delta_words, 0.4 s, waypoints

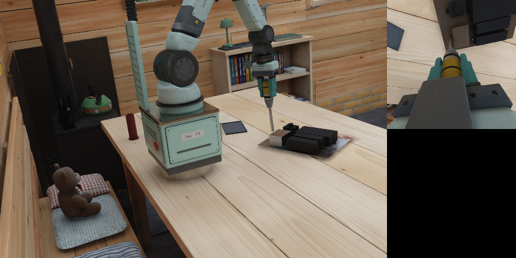R 241 420 1531, 5 100 -5, 74 -7 -67, 35. Camera 622, -4 33 94, 99 11 0

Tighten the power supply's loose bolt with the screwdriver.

R right 2 down 25 near 1 close 35
